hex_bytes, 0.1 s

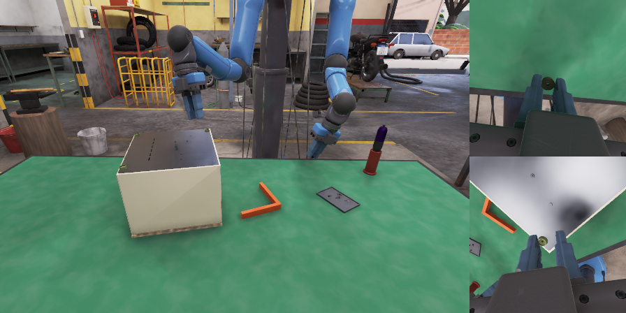R -122 236 738, 17 96 -20, -86 25 44, 22. L 313 427 847, -31 95 11, -94 -28 -19, 17. Base. Camera 492, 0 46 89, 100 -1 0

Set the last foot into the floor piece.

75473385289E7C479BC517A38437F97307BF812DC5800800800
